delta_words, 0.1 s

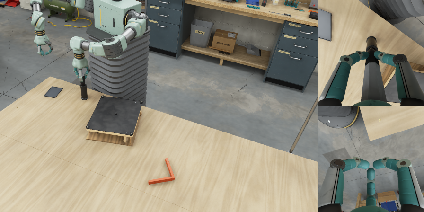R -712 991 1767, 0 100 0, -93 0 -36, 10, tips 0 -13 133, 11 7 133, -11 6 133. L -408 1006 1536, 1 100 3, 79 -3 61, 21, tips 0 17 146, 11 -7 147, -21 -14 146. Base. Camera 1162, 5 61 79, 100 -8 0

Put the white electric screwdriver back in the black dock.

R right 0 open 1t500501500i500500500m500501500 L left 1 down 8 near 1 tipaway 0 close 15t502486493i477509486m525514485 B500500500
